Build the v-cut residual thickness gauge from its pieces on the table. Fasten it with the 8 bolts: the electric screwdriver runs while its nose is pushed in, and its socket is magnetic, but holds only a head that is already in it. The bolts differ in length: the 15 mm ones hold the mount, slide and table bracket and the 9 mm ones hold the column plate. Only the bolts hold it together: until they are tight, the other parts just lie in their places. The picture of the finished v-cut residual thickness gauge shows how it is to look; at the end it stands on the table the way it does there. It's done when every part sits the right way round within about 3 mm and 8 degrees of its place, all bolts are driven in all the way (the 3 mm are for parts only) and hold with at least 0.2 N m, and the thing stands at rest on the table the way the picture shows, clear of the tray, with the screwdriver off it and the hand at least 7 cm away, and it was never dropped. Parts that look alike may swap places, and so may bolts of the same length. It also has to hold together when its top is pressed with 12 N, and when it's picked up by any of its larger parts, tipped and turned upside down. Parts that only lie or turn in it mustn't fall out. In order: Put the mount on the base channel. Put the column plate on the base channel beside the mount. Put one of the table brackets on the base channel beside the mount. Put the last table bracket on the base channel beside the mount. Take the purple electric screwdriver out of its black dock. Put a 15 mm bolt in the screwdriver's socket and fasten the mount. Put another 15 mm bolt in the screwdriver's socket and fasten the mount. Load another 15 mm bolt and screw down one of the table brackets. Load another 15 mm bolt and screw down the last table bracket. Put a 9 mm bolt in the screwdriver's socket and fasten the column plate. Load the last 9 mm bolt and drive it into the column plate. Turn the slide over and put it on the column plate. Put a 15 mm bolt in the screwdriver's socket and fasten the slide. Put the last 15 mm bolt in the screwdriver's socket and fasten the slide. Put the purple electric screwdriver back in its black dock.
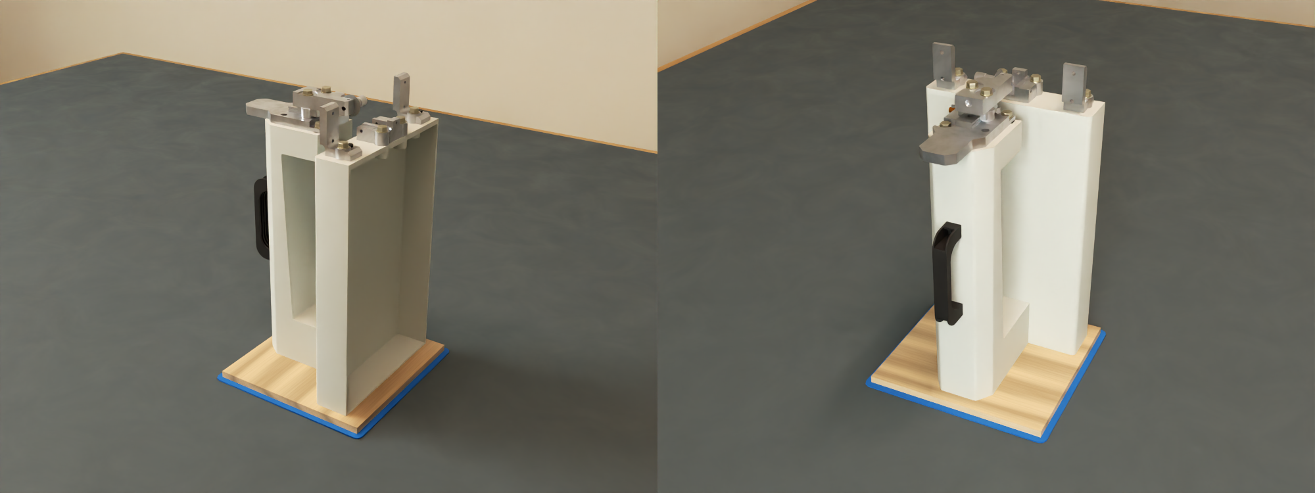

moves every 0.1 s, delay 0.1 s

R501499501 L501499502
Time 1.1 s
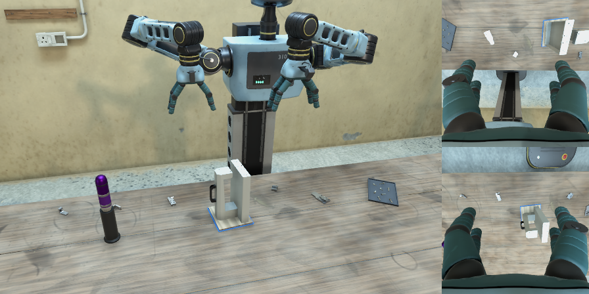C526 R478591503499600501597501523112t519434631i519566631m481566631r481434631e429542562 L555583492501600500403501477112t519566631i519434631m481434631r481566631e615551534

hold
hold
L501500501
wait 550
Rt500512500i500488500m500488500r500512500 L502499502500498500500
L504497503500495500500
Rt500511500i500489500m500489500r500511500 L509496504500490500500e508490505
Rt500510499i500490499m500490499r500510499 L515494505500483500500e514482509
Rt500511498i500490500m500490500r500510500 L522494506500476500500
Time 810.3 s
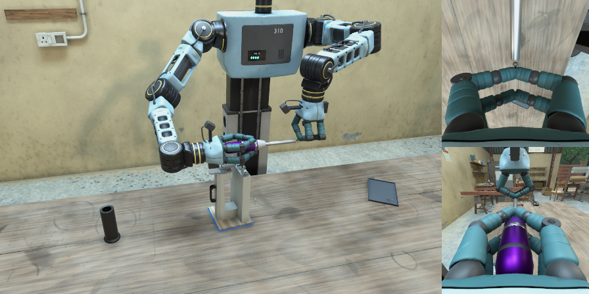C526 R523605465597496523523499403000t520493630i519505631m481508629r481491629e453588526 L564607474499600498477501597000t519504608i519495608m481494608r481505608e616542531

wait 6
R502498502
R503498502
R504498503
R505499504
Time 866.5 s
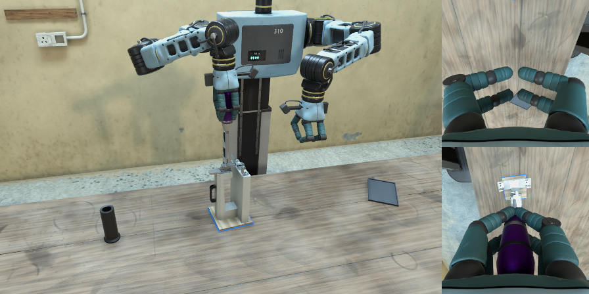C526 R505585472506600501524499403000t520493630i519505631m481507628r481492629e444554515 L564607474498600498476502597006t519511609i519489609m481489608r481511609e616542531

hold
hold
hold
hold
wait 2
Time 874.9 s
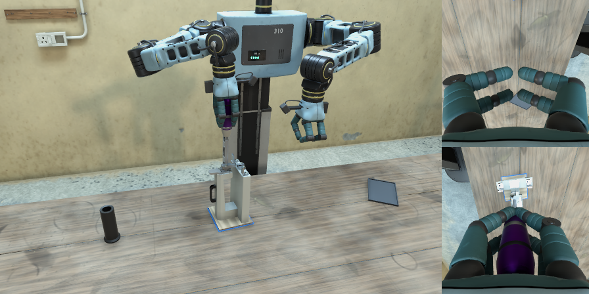C526 R505590472505600500523499403000t520493630i519505631m481507628r481492629e444556516 L564607474498600498476502597006t519511609i519489609m481489608r481511609e616542531

hold
hold
hold
hold
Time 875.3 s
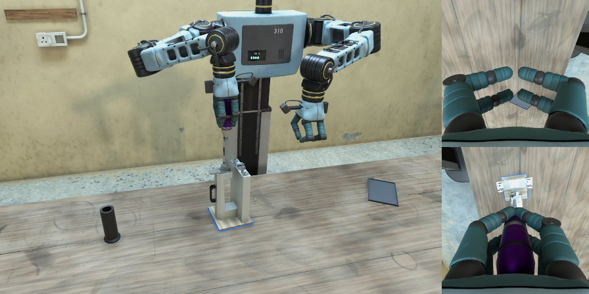C526 R505590472505600500523499403000t520493630i519505631m481507628r481492629e444556516 L564607474498600498476502597006t519511609i519489609m481489608r481511609e616542531

hold
hold
hold
hold
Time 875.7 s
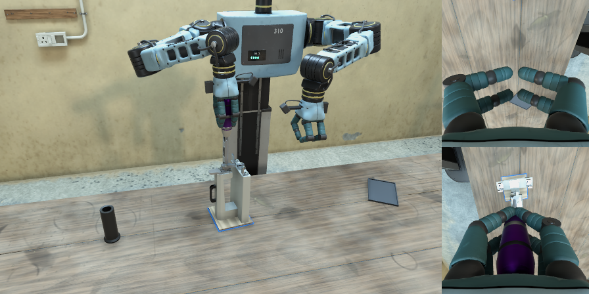C526 R505591472505600500523499403000t520493630i519505631m481507628r481492629e444556516 L564607474498600498476502597006t519511609i519489609m481489608r481511609e616542531

hold
hold
hold
hold
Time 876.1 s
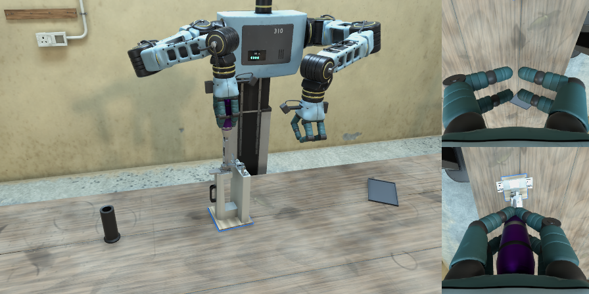C526 R505591472505600501523499403000t520493630i519505631m481507628r481492629e444556516 L564607474498600498476502597006t519511609i519489609m481489608r481511609e616542531

hold
hold
R501502501
hold
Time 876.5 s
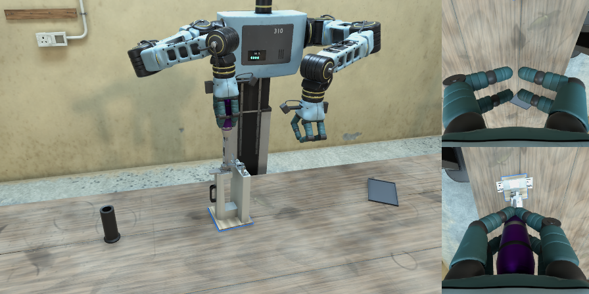C526 R505591472505600501523499403000t520493630i519505631m481507628r481492629e444556516 L564607474498600498476502597006t519511609i519489609m481489608r481511609e616542531

hold
R500502501
hold
hold
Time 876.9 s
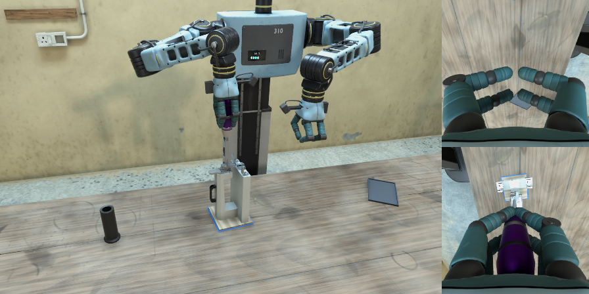C526 R505591472505600501523499403000t520493630i519505631m481507628r481492629e444556516 L564607474498600498476502597006t519511609i519489609m481489608r481511609e616542531

hold
R500502501500500500500
hold
hold
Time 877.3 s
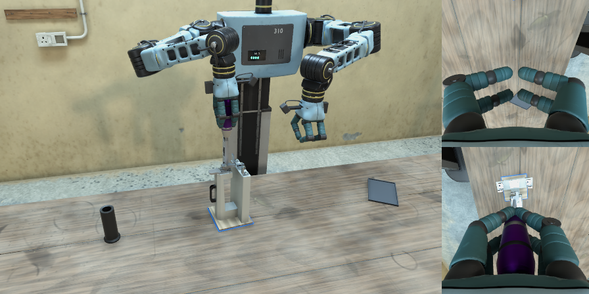C526 R505591472505600500523499403000t520493630i519505631m481507628r481493629e444556516 L564607474498600498476502597006t519511609i519489609m481489608r481511609e616542531

hold
hold
hold
hold
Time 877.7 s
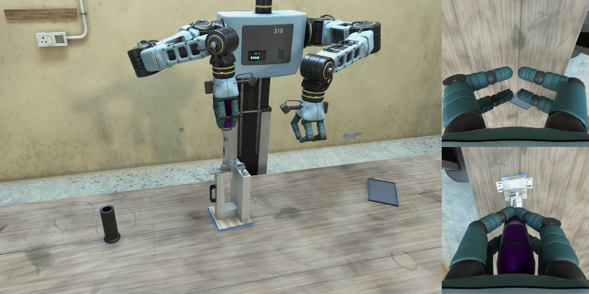C526 R505591472505600500523499403000t520493630i519505631m481507628r481493629e444556516 L564607474498600498476502597006t519511609i519489609m481489608r481511609e616542531

hold
hold
hold
hold
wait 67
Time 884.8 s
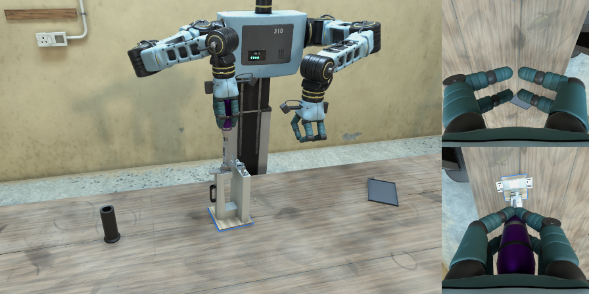C526 R505591472505600500523499403000t520493630i519505631m481507628r481493629e444556516 L564607474498600498476502597006t519511609i519489609m481489608r481511609e616542531

hold
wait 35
R501501501
R501499501
R501495501
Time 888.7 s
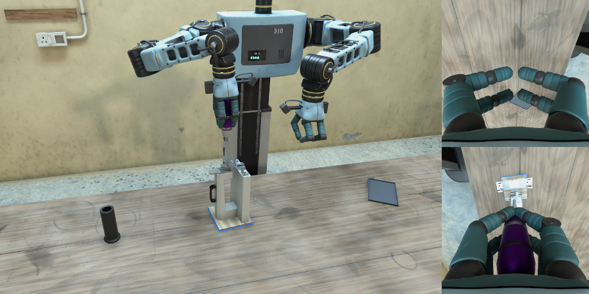C526 R505591472505600500523499403000t520493630i519505631m481507628r481493629e444556516 L564607474498600498476502597006t519511609i519489609m481489608r481511609e616542531

R500492501
R497488501500502500500
R492483500500505500500
R484483498500510500500
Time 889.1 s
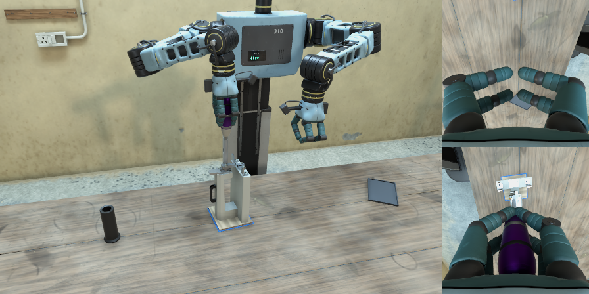C526 R504588472505600501522500402000t520493630i519505631m481507628r481492629e444556516 L564607474498600498476501597006t519511609i519489609m481489608r481511609e616542531

R476487495500515500500
R467491491500519500500
R461495490500521500500
R459499490500522501500
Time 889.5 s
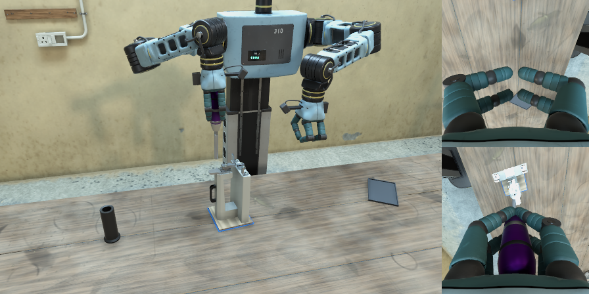C526 R494584469506600500501500400000t520493630i519505631m481507628r481492629e439554519 L564607474498600498476502597006t519511609i519489609m481489608r481511609e616542531

R459502491500523501500
R460503490500524501500
R460504489499524500500
R459504489499523500500
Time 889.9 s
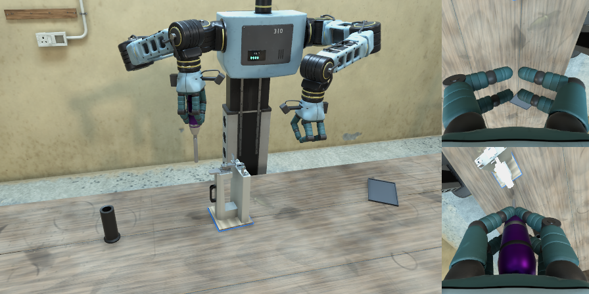C526 R480586465505600499473500404000t520493630i519505631m481507628r481492629e434553524 L564607474498600498476502597006t519511609i519489609m481489608r481511609e616542531

R459504490499523501500
R459504491500523501500
R460504490500523501500
R461505490500523500500
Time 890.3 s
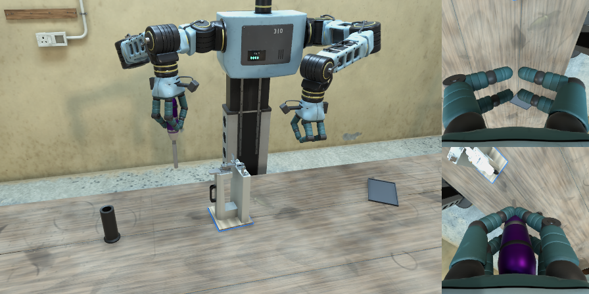C526 R465588460504600497448500414000t520493630i519505631m481507628r481492629e431553528 L564607474498600498476502597006t519511609i519489609m481489608r481511609e616542531

R461507490499523500500
R460508489499523501500
R459509489499523501500
R459510490500523501500
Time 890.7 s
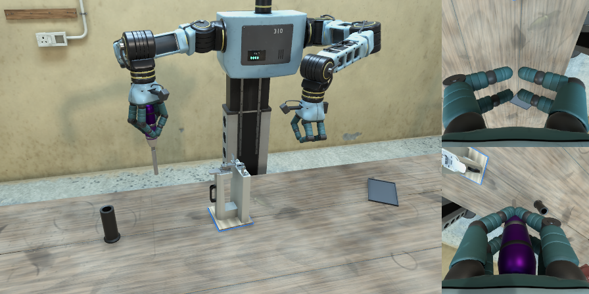C526 R453591456504600496429500429000t520493630i519505631m481507628r481492629e429553530 L564607474498600498476502597006t519511609i519489609m481489608r481511609e616542531

R460511491500523500500
R460513491499523501500e501499498
R460514490499523501500
R460514490499523501500
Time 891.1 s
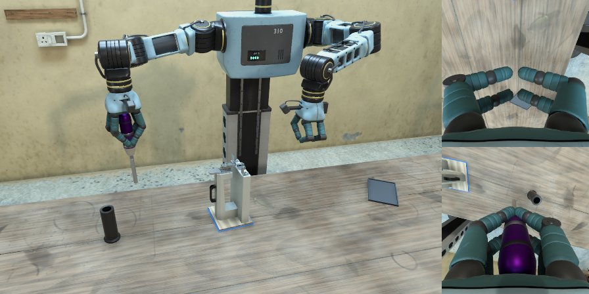C526 R437596452503600496411500455000t520493630i519505631m481507628r481492629e429553530 L564607474498600498476502597006t519511609i519489609m481489608r481511609e616542531

R462515490500523501500
R467518491499522501500
R471521493499521501500
R478522495499518501500
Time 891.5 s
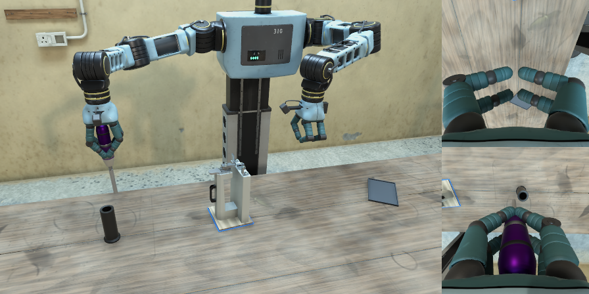C526 R426602448502600496403501477000t520493630i519505631m481507628r481492629e431554527 L564607474498600498476502597006t519511609i519489609m481489608r481511609e616542531

R484520497500514501500
R492515498500509501500
R497509500499505501500
R500504501
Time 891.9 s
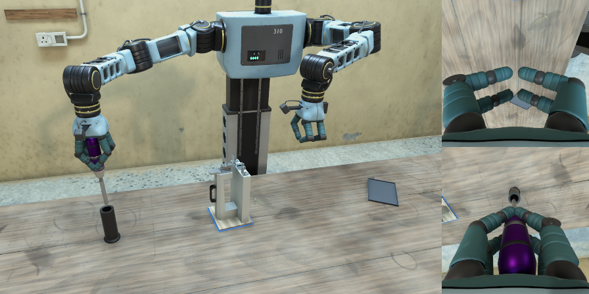C526 R420609446500600496400500494000t520493630i519505631m481507628r481492629e434556524 L564607474498600498476502597006t519511609i519489609m481489608r481511609e616542531

hold
hold
hold
hold
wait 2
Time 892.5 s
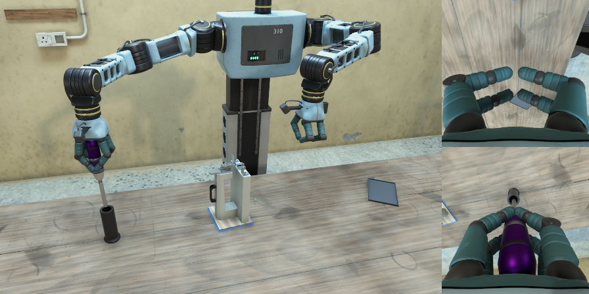C526 R420610446500600495400500494000t520493630i519505631m481507628r481492629e434556525 L564607474498600498476502597006t519511609i519489609m481489608r481511609e616542531

L501499502
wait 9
R502499503
R503501504
R503505504499500501500
R503510503
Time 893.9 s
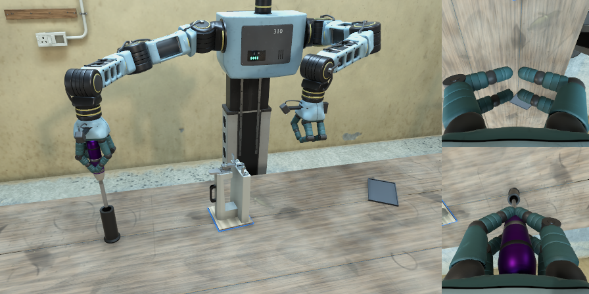C526 R420611447500600495400500494000t520493630i519505631m481507628r481492629e434557525 L564607474498600498476502597006t519511609i519489609m481489608r481511609e616542531

R502515502
R501520502
R500525501
R500531501
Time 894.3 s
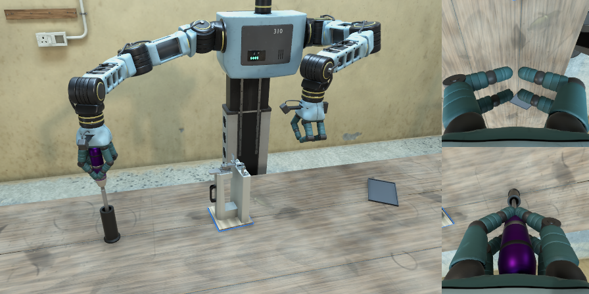C526 R420618447499600494400499494000t520493630i519505631m481507628r481492629e434559526 L564607474498600498476502597006t519511609i519489609m481489608r481511609e616542531

R501535501
R502538502
R502535502
R502527503
